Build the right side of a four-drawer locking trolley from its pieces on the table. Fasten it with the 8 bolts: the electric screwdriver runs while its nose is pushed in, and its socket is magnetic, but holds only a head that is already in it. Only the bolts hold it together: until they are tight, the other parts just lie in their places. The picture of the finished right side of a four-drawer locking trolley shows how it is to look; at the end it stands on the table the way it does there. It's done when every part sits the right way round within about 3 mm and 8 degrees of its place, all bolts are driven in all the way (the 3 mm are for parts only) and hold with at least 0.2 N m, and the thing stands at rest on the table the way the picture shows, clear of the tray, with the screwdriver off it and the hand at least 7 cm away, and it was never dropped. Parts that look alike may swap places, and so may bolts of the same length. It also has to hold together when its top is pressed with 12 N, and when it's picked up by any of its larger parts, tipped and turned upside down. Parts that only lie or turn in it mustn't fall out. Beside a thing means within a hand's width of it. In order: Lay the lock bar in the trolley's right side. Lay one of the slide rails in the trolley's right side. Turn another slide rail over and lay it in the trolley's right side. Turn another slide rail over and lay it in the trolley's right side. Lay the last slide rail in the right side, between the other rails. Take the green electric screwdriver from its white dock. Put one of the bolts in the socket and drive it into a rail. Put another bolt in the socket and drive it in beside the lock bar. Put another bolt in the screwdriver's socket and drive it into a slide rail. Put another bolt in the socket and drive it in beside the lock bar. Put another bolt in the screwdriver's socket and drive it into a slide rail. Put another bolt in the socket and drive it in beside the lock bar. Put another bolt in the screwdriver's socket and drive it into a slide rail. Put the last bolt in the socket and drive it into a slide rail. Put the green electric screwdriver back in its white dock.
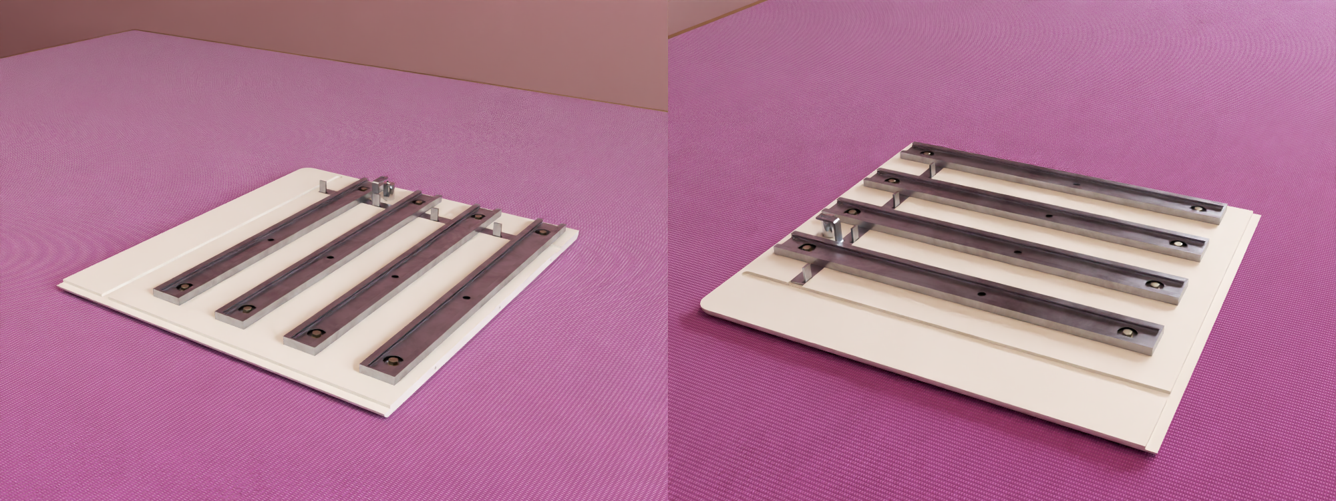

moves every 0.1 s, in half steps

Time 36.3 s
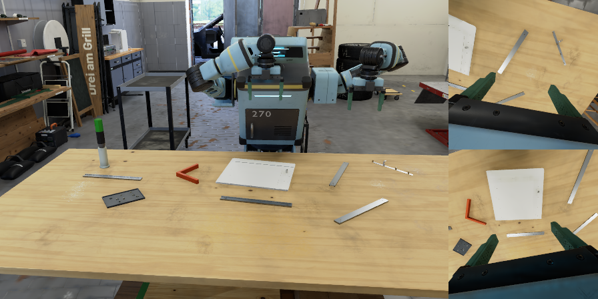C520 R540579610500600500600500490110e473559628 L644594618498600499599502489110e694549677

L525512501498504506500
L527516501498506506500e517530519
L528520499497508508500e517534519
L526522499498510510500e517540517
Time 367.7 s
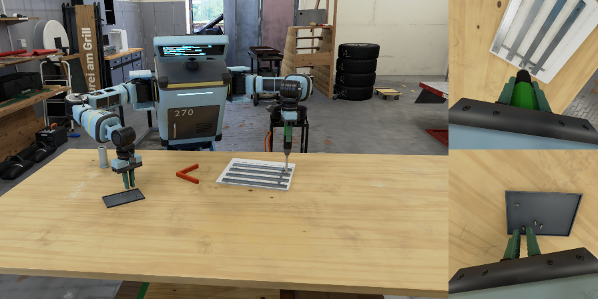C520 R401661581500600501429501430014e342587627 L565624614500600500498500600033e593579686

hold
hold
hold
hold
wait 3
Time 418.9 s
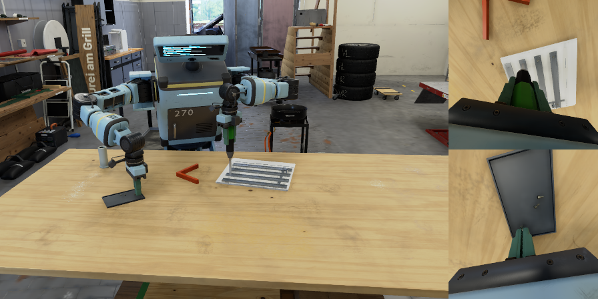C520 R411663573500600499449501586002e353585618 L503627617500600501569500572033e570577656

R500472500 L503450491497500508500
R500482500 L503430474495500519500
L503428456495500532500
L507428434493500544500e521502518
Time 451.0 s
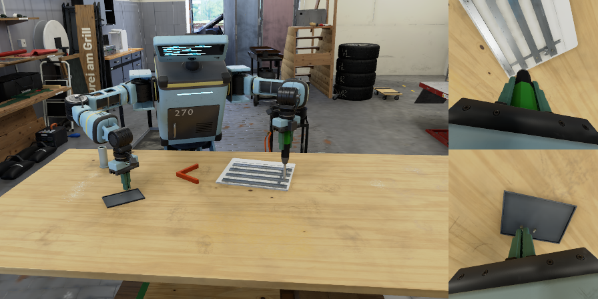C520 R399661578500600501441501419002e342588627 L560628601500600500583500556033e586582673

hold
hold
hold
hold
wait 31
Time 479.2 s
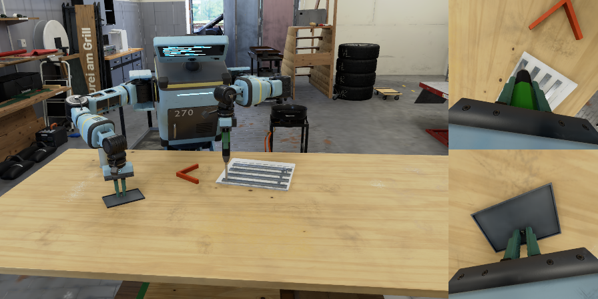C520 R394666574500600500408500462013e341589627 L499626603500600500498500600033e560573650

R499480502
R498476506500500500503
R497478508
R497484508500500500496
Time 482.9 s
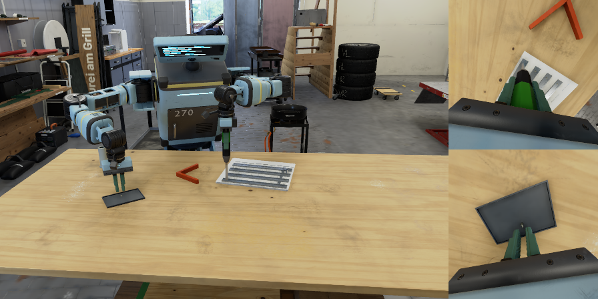C520 R393662576500600500408500460012e340588629 L499626603500600501498499600033e560574650

R501522503501494498500 L502502501
R499520502 L500506500
R500514500 L498512499
R502510501 L500514500
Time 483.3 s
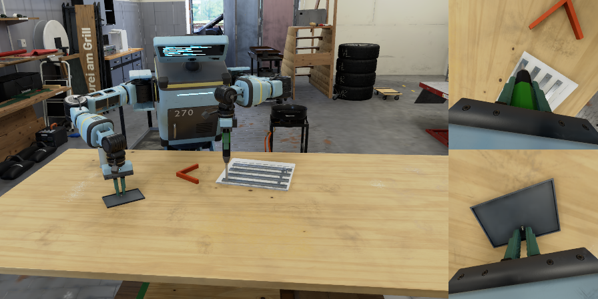C520 R393666576501600501409501458012e340589628 L499627603500600500498500600033e561574650

L500512500
R500502500 L502512501
hold
hold
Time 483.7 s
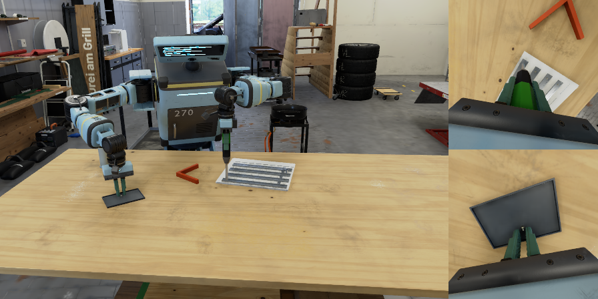C520 R393666576501600500409501458012e340589628 L499627603499600500498500600033e561574650

L500512500
hold
L500512500
L502514501
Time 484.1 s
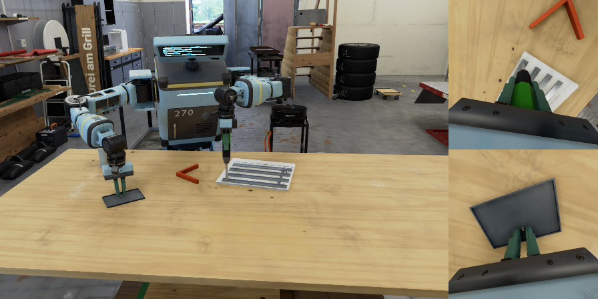C520 R393666576501600500409501458012e340589628 L499628603499600500498500600033e561575650

hold
L501514498
hold
L500516500
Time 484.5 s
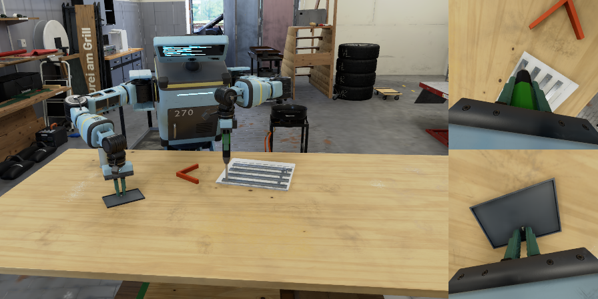C520 R393666576501600500409501458012e340589628 L499628603499600500498500600033e561575650

hold
hold
hold
hold
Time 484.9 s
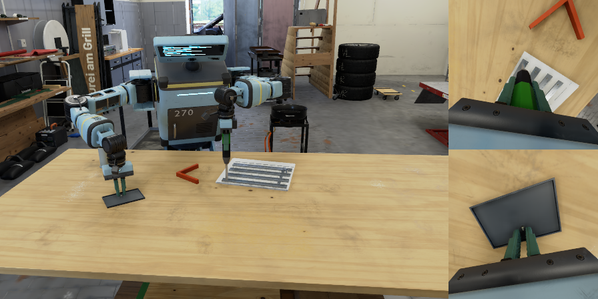C520 R393666576501600500409501458012e340589628 L499628603500600500498500600033e561575650

hold
hold
hold
hold
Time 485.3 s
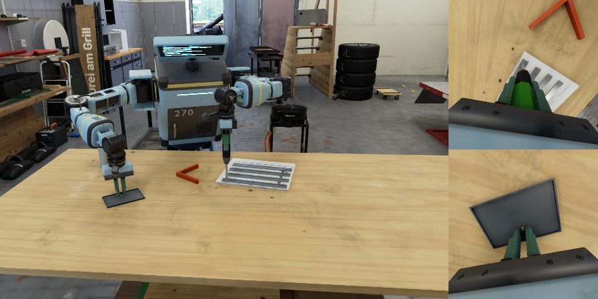C520 R393666576501600500409501458012e340589628 L499628603500600500498500600033e561575650

hold
hold
hold
hold
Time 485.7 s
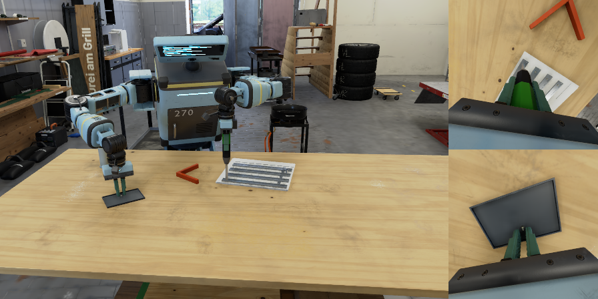C520 R393666576501600500409501458012e340589628 L499628603499600500497500600033e561575650

hold
hold
hold
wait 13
R501502498500500500495
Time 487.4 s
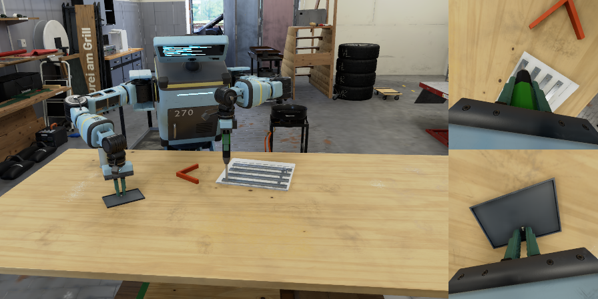C520 R393666576501600500409501458012e340589628 L499628603499600500498500600033e561575650

hold
hold
hold
R500502500500500500495
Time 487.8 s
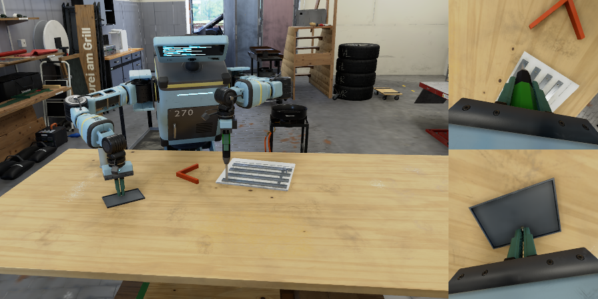C520 R393666576501600500409501458005e340589628 L499628603499600500498500600033e561575650

hold
R501496498e501490498 L500508500
R503484499 L500502500
R503474499 L503484499
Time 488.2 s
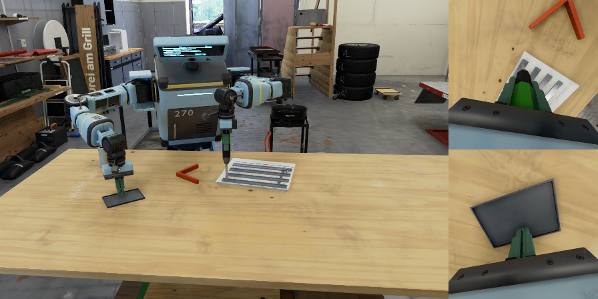C520 R393665576501600500409501458002e340588628 L499628603499600500498500600033e561575650

R500472500 L503464497499500502500e502478505
R499478497 L505442493497500509500
L507426486494500521500
R499500502 L514426478495500537500
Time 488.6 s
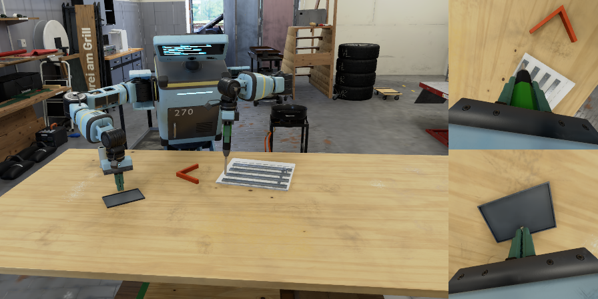C520 R393661576501600500409501458002e340586629 L500617601492600498498501600033e563571653

L520422467492500550500
L522424463491500554500
L519430464490500552500
L514444473492500540500e523514519
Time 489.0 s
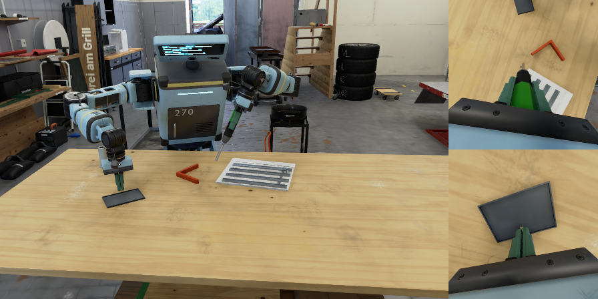C520 R393660576501600500409501458002e340586629 L505601594455589493496506600033e572575658

Re500506500 L511462483495500526500
L505478491496500516500
L503494499
hold
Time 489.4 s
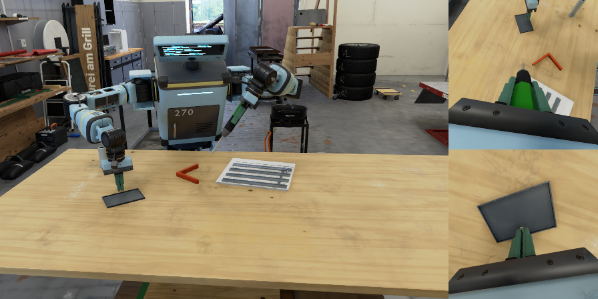C520 R393661576501600500409501458002e339586629 L506596592443582491495508600033e574577660

hold
hold
hold
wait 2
R506498502500496500500 L498502499
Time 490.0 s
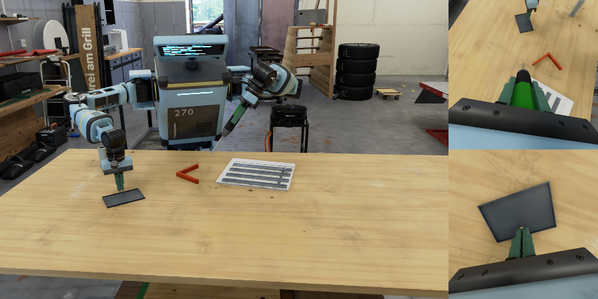C520 R393661576501600500409501458002e339586629 L506596592444582491495508600033e574577660

R515494501501492496500 L492508499
R531486503501484492500 L484518498e497504497
R551478506501474485500 L474532497
R573468509499464480500 L470542495
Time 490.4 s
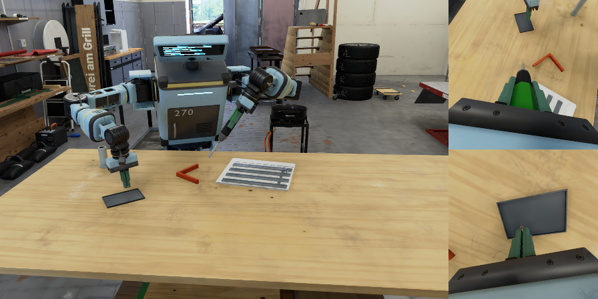C520 R402657577508600502418508444002e341586628 L502602591444582491496508600033e573578659

R587462512498458476500 L470546495
R595458513497454473500 L474540497
R600458513495452473500e526494480 L477530498
R600464513491452471500 L484520498
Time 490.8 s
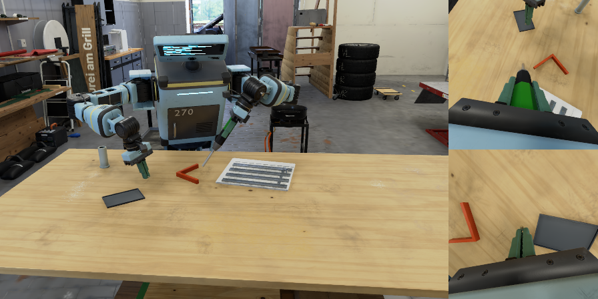C520 R423648580527596504445519419002e345586624 L496610590444582491496508600033e571583657

R602474513489454471500 L492512499
R603488516489454471500 L496508501
R604498512485454471500
R604508512483456470500e542524477
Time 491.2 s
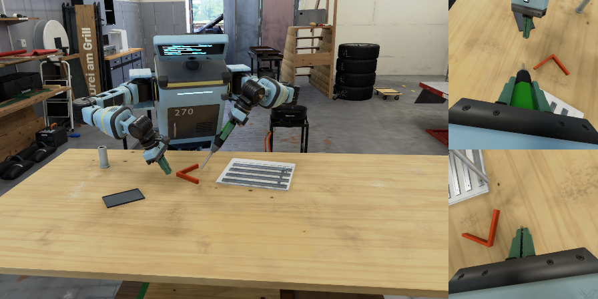C520 R445646583545589508480518404002e353589619 L495612590444582491496508600033e570584657

R605510515481458470500
R600510513480462472500
R588510509480466474500
R572508507483474477500
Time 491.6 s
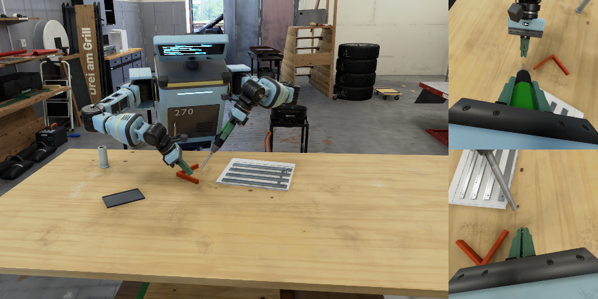C520 R466648585559580510511505401002e363596615 L495612590444582491496508600033e570584657

R547504506488484485500
R526502505495490492500
hold
R502500501
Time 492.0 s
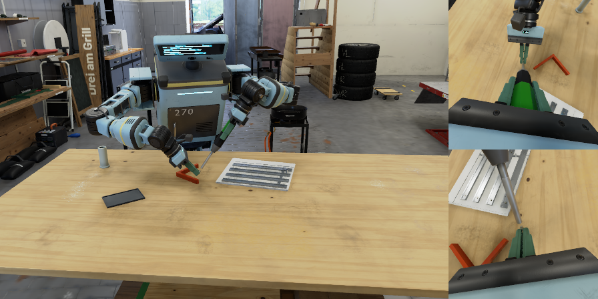C520 R471648586563577511517501401002e367599614 L495612590444582491496508600033e570584657

hold
hold
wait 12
L498502499
L496508499
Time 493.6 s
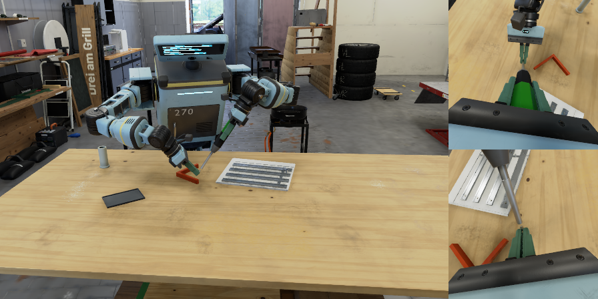C520 R471648586563577511517501401002e367599614 L495612590444582491495508600033e570584657

R500498500 L494512498
L494508500
L494506500
L496504501
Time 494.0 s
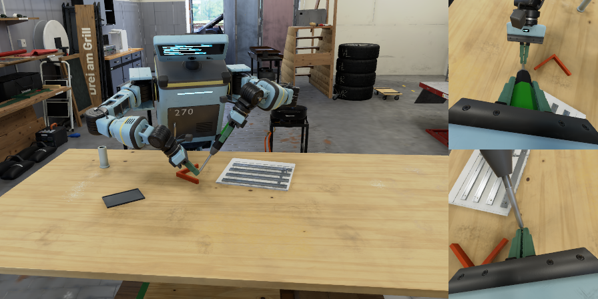C520 R471648586563577511517501401002e367599614 L494614590444582491496508600033e570585656

L496504501487518500500
L497502501470546495500
L497502501458562493500e499508497
R502496501e499494497 L497502501453566494500
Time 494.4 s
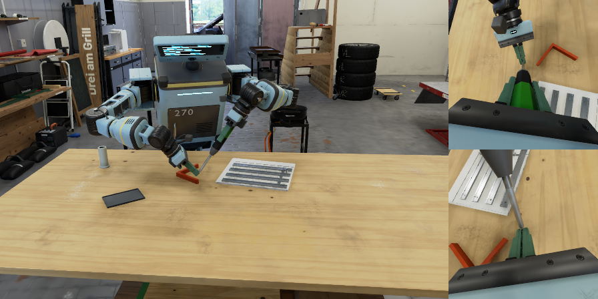C520 R471649586562577511517501401001e367599614 L494615590443582491529530591033e569586656

L499502502453566494500
L499498502454564492500
L499504502456564493500
L497502501456564493500
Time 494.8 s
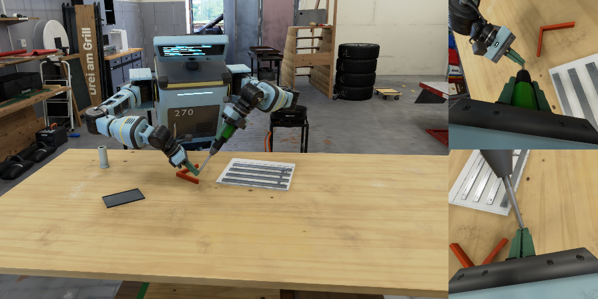C520 R471648586563577511517501401002e367598613 L494615590443582490563551559033e569589656

L498502499476536496500
L498500499504494499500
L500500500514480503500
L501498503508488501500
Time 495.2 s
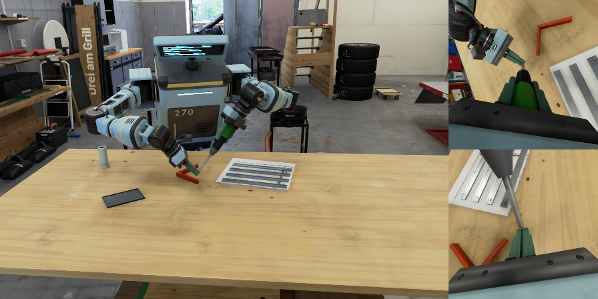C520 R471648586563577511517501401002e367598613 L494615590443582491568553551033e569589656

hold
L502498501
hold
hold
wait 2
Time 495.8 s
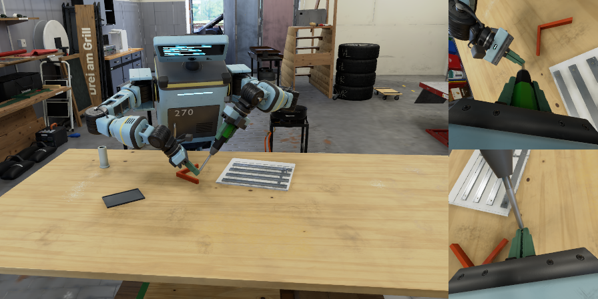C520 R471648586563577511517501401002e367598613 L494614590443582491567553553033e569589656

hold
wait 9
L497500501
L496500501504494501500
L496500501519472505500e502490501
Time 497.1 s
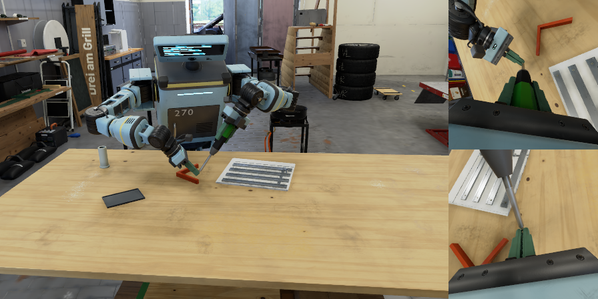C520 R471648586563577511517501401002e367598613 L494615590444582491567552553033e569589656

L498500499536448507500
L500500500544438507500
L498500499546436508500
L498500499544436507500
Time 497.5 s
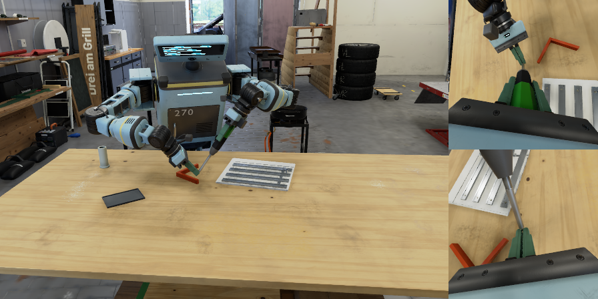C520 R471648586563577511517501401002e367598613 L493615590443582491532532589033e569587656

L498500499544436507500
L500498500544436507500e502484501
L500498500538444505500
L500498500512482502500
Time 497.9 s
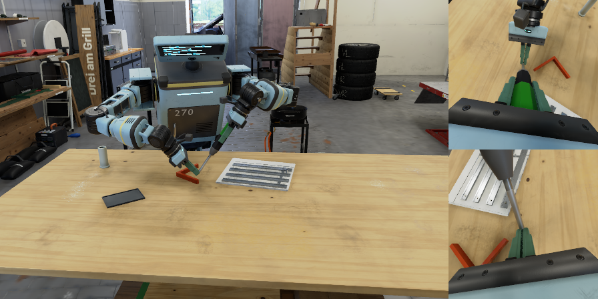C520 R471648586563577511517501401002e367598613 L493615590443582490487502599033e570584656

L500498500490516498500
L502496501488520498500
L501496503494508500500
L501496503
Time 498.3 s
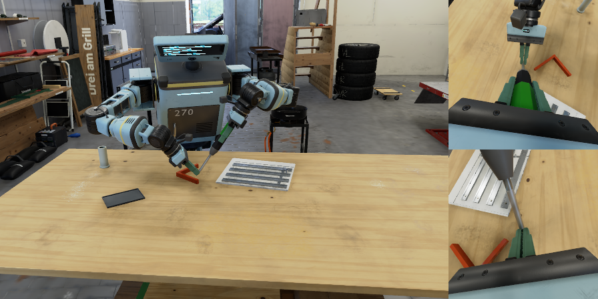C520 R471648586563577511517501401002e367598613 L493615590443582491495508600033e570585656

hold
hold
hold
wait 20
R500502500499500502514
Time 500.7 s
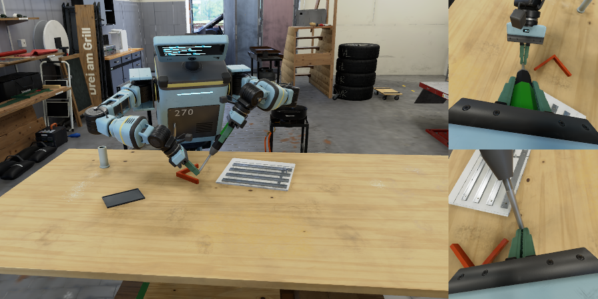C520 R471648586563577511517501401002e367598614 L493615590443582490495508600033e570585656

R500502500499500502512
hold
hold
hold
R494496500 L506494500
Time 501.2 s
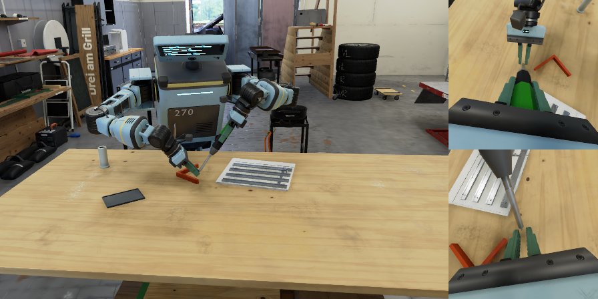C520 R471648586562577511517501401014e367598613 L494614590443582491495508600033e570585656

R483490500 L516488502501500498500
R461480503498500506500 L536484500501500492500
R442470509497500514500 L556484499503500486500
R424466517496500522500 L577490498503500480500
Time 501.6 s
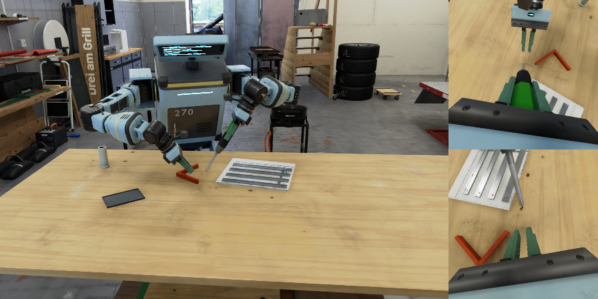C520 R465645586560579510517500401014e361594615 L499612590447584491496508600033e571582657

R411466523496500528500 L594498498505500474500e514470514
R403466527495500532500 L604504495504500472500
R401464528494500534500 L608506494505500470500
R399464527496500535500 L609510493505500470500
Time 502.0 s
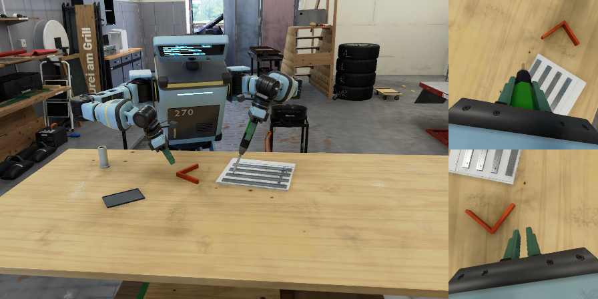C520 R443637592540592506516500401014e350585620 L523613589467594495497504600033e574577660

R397466527496500535500e458460529 L607508492505500470500e502478505
R397464527496500535500 L605508491505500468500
R399462527496498535500 L601508492505500470500
R406466524497498531500 L587516495505500474500
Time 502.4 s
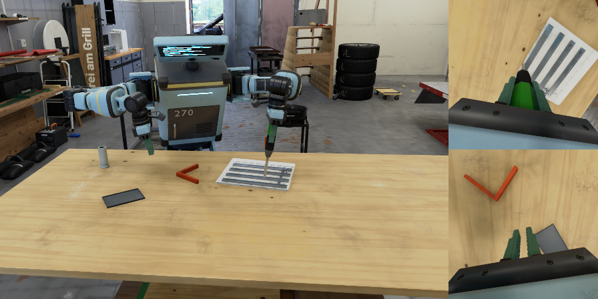C520 R421629597516599502516500401014e341578627 L546615587489599498498501600033e574574661

R420474520497500526500 L569524497503500480500
R444482514497500520500 L541530498500500487500
R465488509500500513500 L520528499500500494500
R483494505500500506500 L509522499e500502500
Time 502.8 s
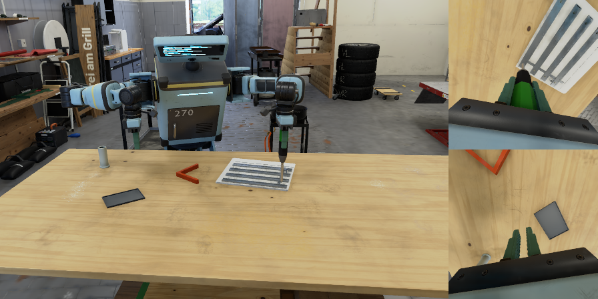C520 R408625601501600500516500401014e336577632 L556621586499600500498500600033e575575661

L504514499
L500506500
hold
R500500500
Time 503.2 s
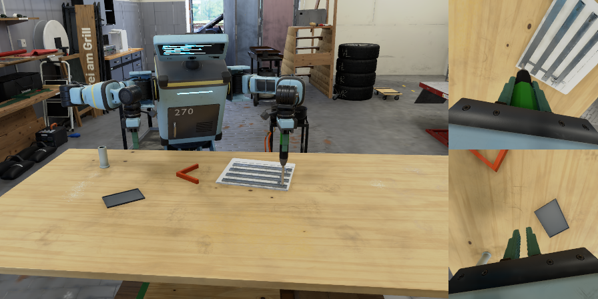C520 R407625601500600500516500401014e336575632 L556624586500600500498500600033e575576661

hold
L500496500
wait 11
L500500500
L500504500
L500508500
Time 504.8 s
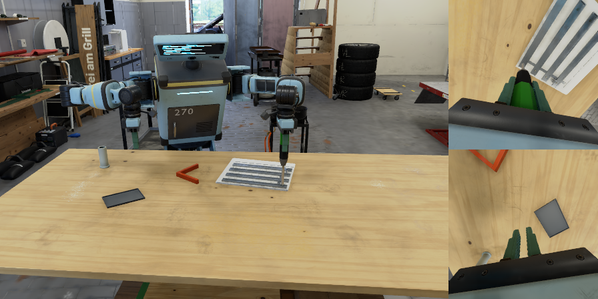C520 R407625601500600500516500401014e336575632 L556624586500600500498500600033e575576661

L499510502
L499508502
L500506500
hold
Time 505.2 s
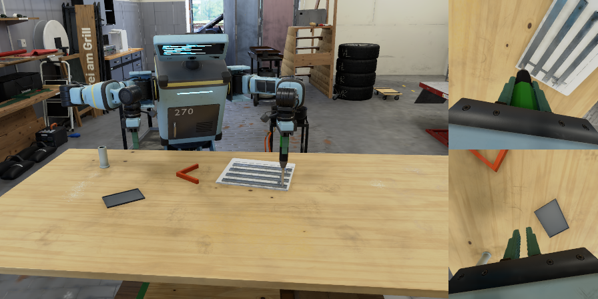C520 R407625601500600500516500401014e336575632 L556626586500600500498500600033e575577661

hold
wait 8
L500504500
L500508500
L500512500
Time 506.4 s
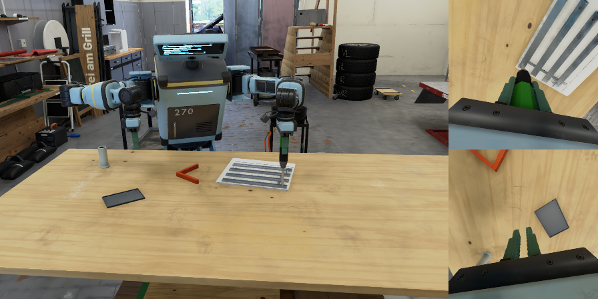C520 R407625601500600500516500401014e336575632 L556627586500600500498500600033e575577661

L500514500
hold
L500512500
hold
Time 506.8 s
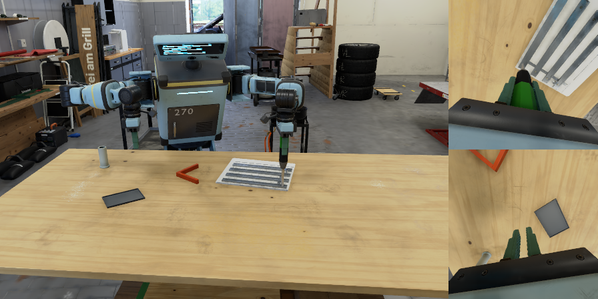C520 R407625601500600500516500401014e336575632 L556627586500600500498500600033e575578661

L500512500
L500514500
hold
hold
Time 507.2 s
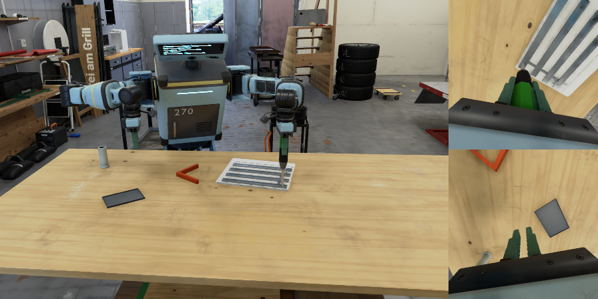C520 R407625601500600500516500401014e336575632 L556627586500600500498500600033e575578661

L500514500
hold
L500516500
hold
